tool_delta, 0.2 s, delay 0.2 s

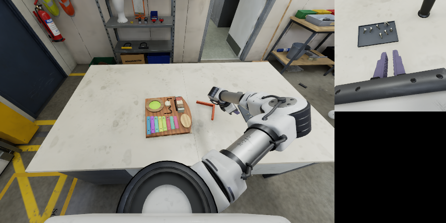R 432 606 476, 77 63 -3, 5 -12 -99, 13. Base. Head 0 52. Camera 685, 0 79 62, 100 0 0

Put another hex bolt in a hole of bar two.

R528504569493513520500 B500500500 E500500
